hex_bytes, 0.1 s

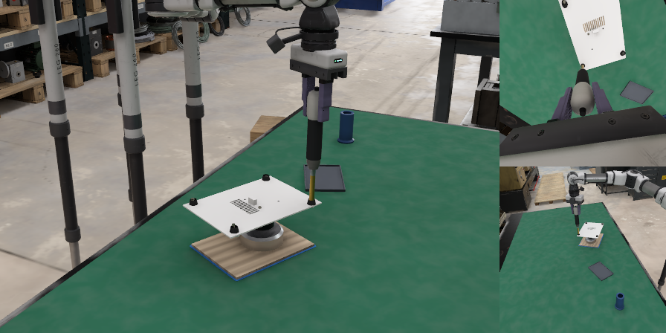R 120 386 1128, -1 100 -5, -54 4 84, 35. Base. Camera 670, 0 40 92, 100 1 0

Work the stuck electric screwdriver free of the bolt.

800800800800800800C6A800800800
